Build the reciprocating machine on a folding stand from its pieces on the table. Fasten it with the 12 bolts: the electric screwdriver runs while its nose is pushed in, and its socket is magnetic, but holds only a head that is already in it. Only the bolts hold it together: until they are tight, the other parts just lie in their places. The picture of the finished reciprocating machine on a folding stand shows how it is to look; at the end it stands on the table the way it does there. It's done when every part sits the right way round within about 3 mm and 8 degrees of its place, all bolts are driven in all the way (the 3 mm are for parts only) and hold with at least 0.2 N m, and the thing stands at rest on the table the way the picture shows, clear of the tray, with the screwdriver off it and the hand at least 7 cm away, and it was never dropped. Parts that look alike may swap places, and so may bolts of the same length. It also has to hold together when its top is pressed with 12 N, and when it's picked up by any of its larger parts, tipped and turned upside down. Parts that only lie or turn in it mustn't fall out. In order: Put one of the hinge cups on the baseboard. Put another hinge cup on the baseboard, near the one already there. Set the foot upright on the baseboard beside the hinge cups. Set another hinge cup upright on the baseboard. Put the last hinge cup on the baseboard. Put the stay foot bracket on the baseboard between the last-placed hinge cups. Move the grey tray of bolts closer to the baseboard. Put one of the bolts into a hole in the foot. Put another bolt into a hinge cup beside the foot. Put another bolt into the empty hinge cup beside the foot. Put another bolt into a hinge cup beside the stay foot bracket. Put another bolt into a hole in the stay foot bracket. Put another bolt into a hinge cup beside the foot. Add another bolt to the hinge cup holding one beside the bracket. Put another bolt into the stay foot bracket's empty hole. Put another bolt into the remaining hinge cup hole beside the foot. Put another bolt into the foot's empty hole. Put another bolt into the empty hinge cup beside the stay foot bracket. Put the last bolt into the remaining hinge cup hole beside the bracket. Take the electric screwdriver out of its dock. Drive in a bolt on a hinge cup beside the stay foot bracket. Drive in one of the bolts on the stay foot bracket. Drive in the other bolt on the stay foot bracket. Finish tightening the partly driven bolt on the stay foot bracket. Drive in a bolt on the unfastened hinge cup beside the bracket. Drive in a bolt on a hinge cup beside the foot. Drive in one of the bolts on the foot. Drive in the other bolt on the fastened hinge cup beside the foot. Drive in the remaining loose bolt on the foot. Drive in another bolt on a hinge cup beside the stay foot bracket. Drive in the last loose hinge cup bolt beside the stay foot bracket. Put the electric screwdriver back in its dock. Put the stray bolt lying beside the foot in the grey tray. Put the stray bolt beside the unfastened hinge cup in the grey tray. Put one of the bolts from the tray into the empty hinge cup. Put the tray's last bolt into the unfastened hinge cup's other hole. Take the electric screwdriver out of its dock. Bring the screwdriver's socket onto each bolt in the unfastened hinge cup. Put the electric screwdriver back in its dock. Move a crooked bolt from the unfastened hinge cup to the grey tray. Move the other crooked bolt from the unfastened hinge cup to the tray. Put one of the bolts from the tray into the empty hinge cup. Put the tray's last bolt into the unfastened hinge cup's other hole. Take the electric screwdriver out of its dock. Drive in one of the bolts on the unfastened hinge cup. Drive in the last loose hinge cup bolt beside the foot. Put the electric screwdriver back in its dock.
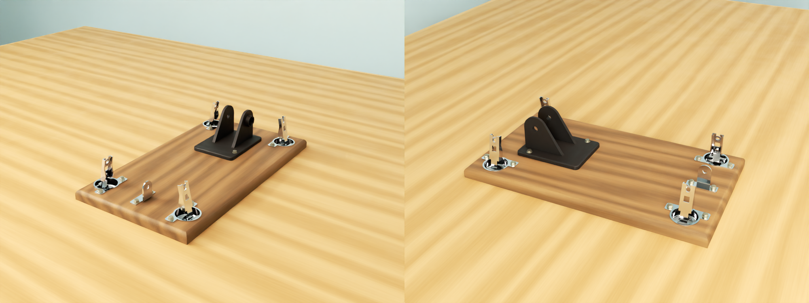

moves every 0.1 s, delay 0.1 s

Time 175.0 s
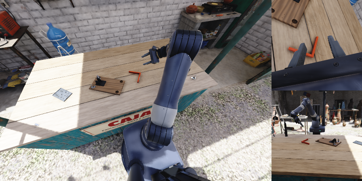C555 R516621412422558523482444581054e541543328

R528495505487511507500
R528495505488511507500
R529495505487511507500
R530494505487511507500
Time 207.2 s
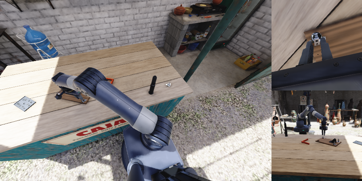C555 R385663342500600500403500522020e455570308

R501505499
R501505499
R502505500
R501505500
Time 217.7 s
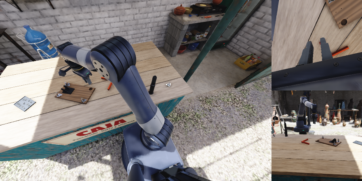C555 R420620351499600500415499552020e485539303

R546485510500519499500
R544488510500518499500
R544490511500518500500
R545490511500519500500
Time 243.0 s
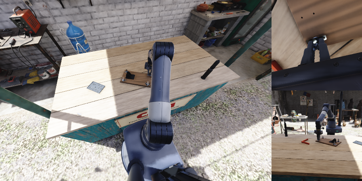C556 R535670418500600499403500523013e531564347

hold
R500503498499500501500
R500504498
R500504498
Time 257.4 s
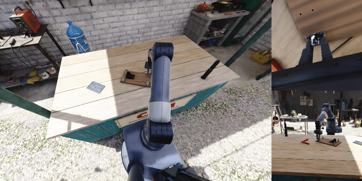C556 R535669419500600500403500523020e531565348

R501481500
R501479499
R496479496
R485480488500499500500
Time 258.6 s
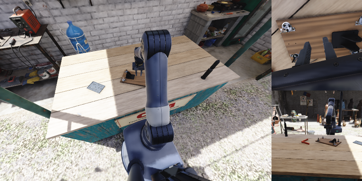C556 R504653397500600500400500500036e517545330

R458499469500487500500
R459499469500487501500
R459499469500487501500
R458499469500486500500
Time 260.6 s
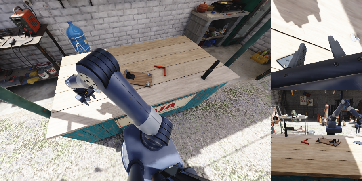C556 R411657331501600500450501414054e473547301

R460506471500488501500
R462507472500489501500
R468507476500491501500
R475508481499494500500
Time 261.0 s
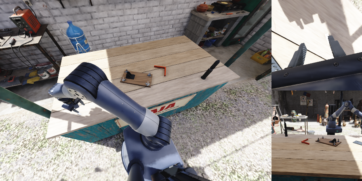C556 R394660318500600501465501406054e462554295

R480508485499496500500
R487508490
R493506495
R498503498
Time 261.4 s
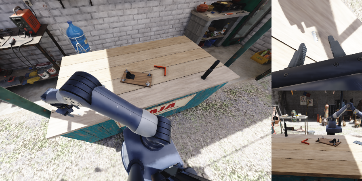C556 R386664313501600500470500405054e456561293

hold
hold
R501499500
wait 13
R500503500500500500462
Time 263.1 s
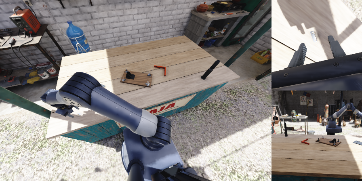C556 R385665313500600500470500405054e455562293

R500510500
R500514501
R500514501
R500513500
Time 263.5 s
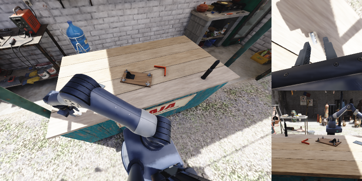C556 R385669313501600500470500405028e454564293

R500511500
R501510500
R501508500501500501500
R501506500
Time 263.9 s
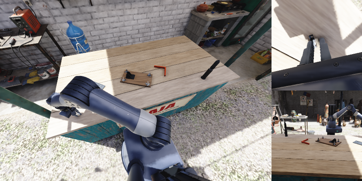C556 R385674313501600500470500405016e452567294

R501503499
R501502500
hold
hold
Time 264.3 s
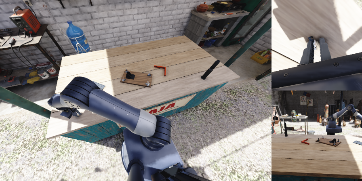C556 R385676313500600500470500405016e451568294

R501499500500500500484
hold
hold
hold
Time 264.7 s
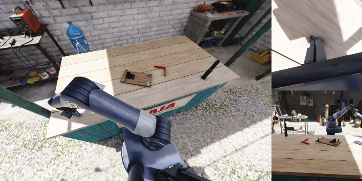C556 R385676313500600500470500405003e451568294

hold
hold
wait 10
R502498500
R505492502
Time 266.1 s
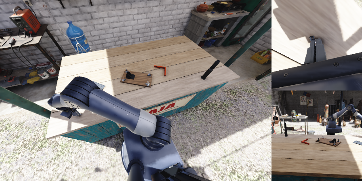C556 R385676313500600501470501405002e451568294

R510486506
R518483511500503500500
R526484516500506500500
R534485521500512500500
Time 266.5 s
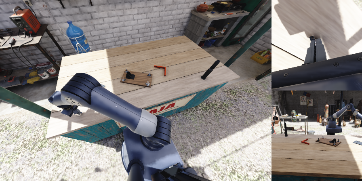C556 R389672316500600500468500405002e455563295

R537487522500516500500
R536489522500518500500
R534492521500518499500
R532494520500518499500
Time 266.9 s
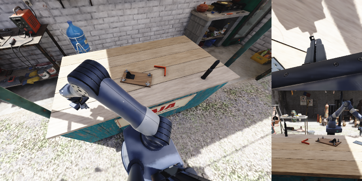C556 R404666325500600500448500414002e464553299

R531495519500518500500
R531495519500519500500
R530495518500519500500
R530496518500519500500
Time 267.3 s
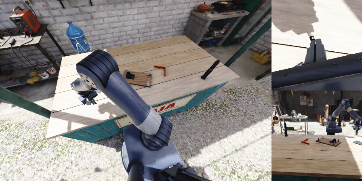C556 R417664334500600500427500432002e472548303

R529496518500519500500
R529496517500518500500
R529496517500518500500
R528497517500518499500
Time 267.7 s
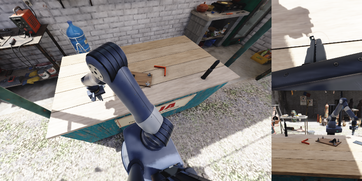C556 R430662341500600500410500456002e479544306

R527497518500518499500
R527497518501518500500
R528497517501519500500
R528498517500519500500
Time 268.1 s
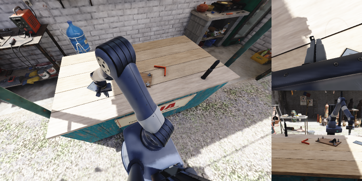C556 R442661349500600500402500482002e486542309

R528498518500518500500
R528498517500518500500
R528497517500518500500
R528497517500519500500
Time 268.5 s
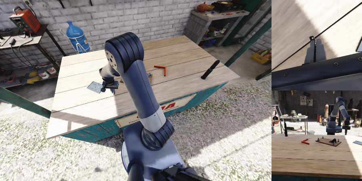C556 R453661357500600500401500511002e492540312

R528498517500519500500
R528499517500518500500
R528499516500518500500
R528498516501518499500
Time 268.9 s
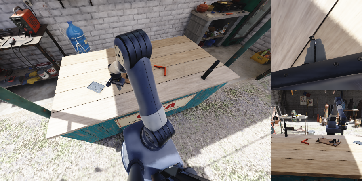C556 R466660365500600499408500538002e498540316

R527498516501518499500
R528499517500519500500
R529500517500519500500
R529500516500518500500
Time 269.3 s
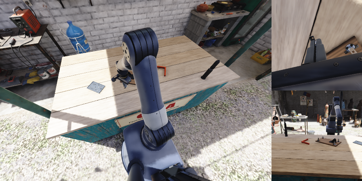C556 R478660372500600500422500563002e503540319

R529500516500518500500
R528500516501518500500
R529500516501519500500
R529501516500519500500
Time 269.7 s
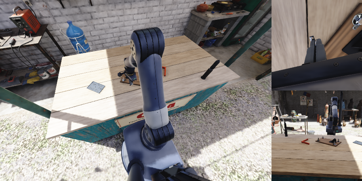C556 R490660380500600500443500582002e509541323

R529501517500518500500
R528501516500518500500
R528501516500519500500
R529501516500518499500
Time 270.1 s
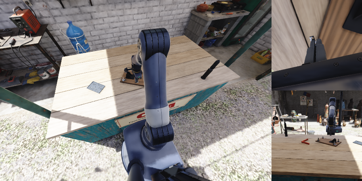C556 R503661387500600500468500595002e515543327

R530501517501518499500
R530503517501518500500
R530503517500518500500
R530503517500517500500
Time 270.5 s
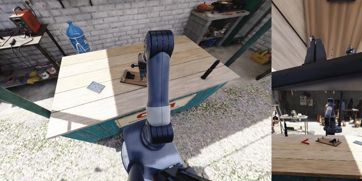C556 R515662394500600500496500600002e521546332

R528504516501515500500
R526507514500512500500
R522508512500509500500
R515509508
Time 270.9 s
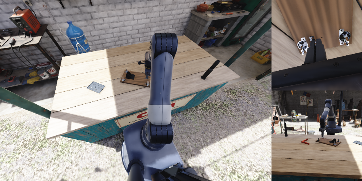C556 R528664402500600499519501598002e527551337

R509507504
R504504502
hold
hold
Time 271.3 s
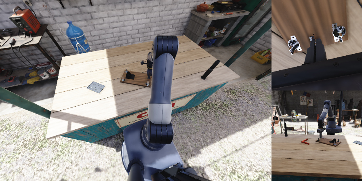C556 R532667404500600500522500598002e529554340

R500499499500501500500
hold
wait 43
R500500499
R500502499
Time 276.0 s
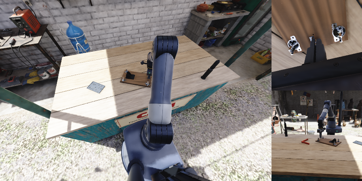C556 R532667404500600500523500597002e529554340

R501504499
R501505499
R500504499
R500503499
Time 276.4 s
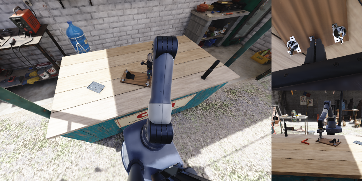C556 R533669404500600500523500597002e529554340

R500502500
R501502500
R501502500
R501503499
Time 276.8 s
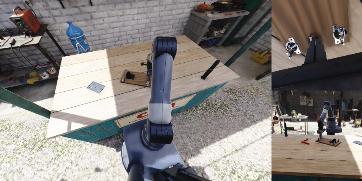C556 R533671404500600500523500597002e529555341

R500503499
R500502499
R500501499
R500501499
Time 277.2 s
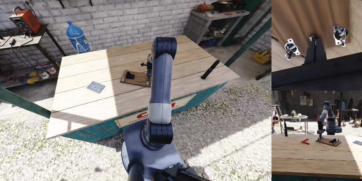C556 R533672404500600500523500597002e529556342

R500502499
hold
R500501500
hold
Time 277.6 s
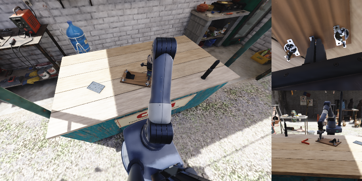C556 R533673404500600500523500597002e529556342

hold
hold
hold
hold
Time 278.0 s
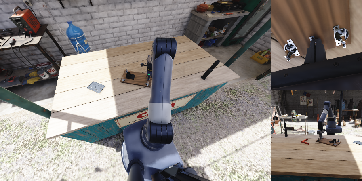C556 R533673405500600499523501597002e529557342

hold
hold
hold
hold
hold
hold
hold
R500501499
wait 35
R500501499500499500514
R500501499500499500509
hold
hold
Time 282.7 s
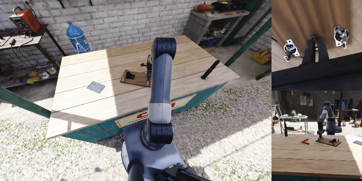C556 R533673405500600500522500598013e529557342

hold
R500497499
R500495499
R500493499
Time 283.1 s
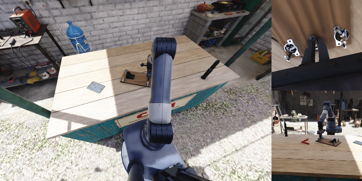C556 R533672404500600500522500598011e529556342

R500490499
R500488499
R501486500
R501484500
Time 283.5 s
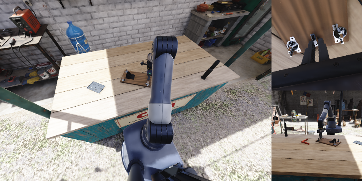C556 R532668404500600500522500598011e529554340

R494482498
R483481496500498500500
R473483494500493500500
R467487493500487500500
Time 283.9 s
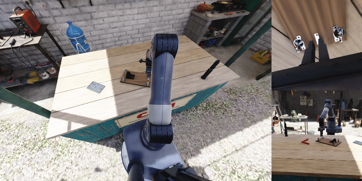C556 R528661403500600500520500598011e527551337

R465492493500484500500
R467494494500482500500
R469496494500481500540
R471497494500481500540
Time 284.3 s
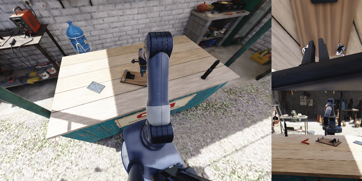C556 R513657401500600500495500600011e520548334

R472497495500481500540
R473497495500482500540
R474498495500482500540
R474498494500481501540
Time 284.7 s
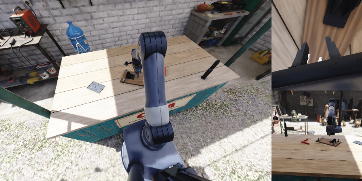C556 R500656399501600500467500594047e514547332

R475498494500481501540
R475498495500482500540
R475498495500482500539
R475499495500481500500
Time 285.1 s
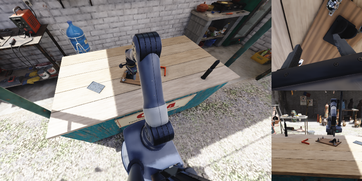C556 R489656397501600500442500581083e509547331

R475499495500481500500
R475499495500482500500
R475499495500482500500
R475499495500481500500
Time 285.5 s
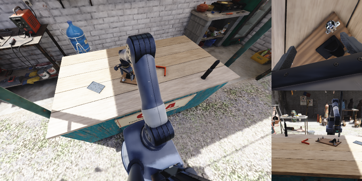C556 R478656395501600500421501562108e504548330

R475499495500481500500
R476499495500482501500
R476500494500481501500
R477500494500482500500
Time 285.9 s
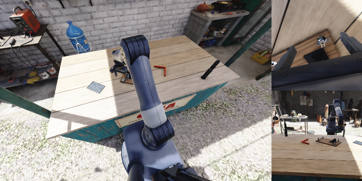C556 R467656393500600500407500537108e498549329

R476500495500482500500
R476500495500481500500
R476500495500481500500
R476501495500481500500
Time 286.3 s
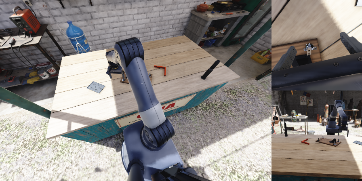C556 R456656391501600500400501509108e493551329

R476501496500482500500
R476500495500482500500
R476501495500482501500
R476501495500482501500
